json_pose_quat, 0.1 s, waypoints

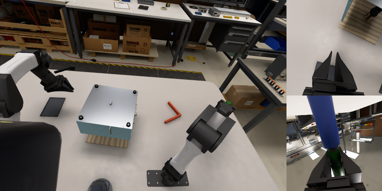R 379 -650 900, 67 -73 -10, 74 68 1, 29. L 462 221 915, 9 -41 -91, -99 -13 -4, 14. Camera -126 -86 1497, 70 -11 -71, -4 -99 12
{"right": {"position": [0.379, -0.650, 0.900], "rotation": [0.615, 0.300, 0.679, -0.267], "gripper": 0.029}, "left": {"position": [0.462, 0.221, 0.915], "rotation": [0.125, 0.730, -0.649, 0.175], "gripper": 0.014}}

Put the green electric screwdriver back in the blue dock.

{"right": {"position": [0.378, -0.649, 0.900], "rotation": [0.607, 0.304, 0.684, -0.267], "gripper": 0.019}, "left": {"position": [0.463, 0.221, 0.915], "rotation": [0.126, 0.731, -0.647, 0.175]}}
